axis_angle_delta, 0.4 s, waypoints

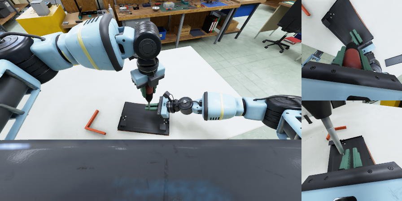R 440 16 864, 19 90 -39, 98 -18 5, 9. L 421 8 1027, -1 -1 -100, 51 -86 0, 36. Base. Head 0 56. Camera 151 0 1365, 56 0 -83, 0 -100 0

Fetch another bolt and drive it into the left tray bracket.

right position: 2.8 1.6 -1.1; rotation: -0.23 0.03 0.97 25.4; gripper: 1.0
left position: -2.8 -3.3 -0.9; rotation: 0.00 0.00 -1.00 12.2; gripper: 0.0
base: 0.0 0.0 0.0
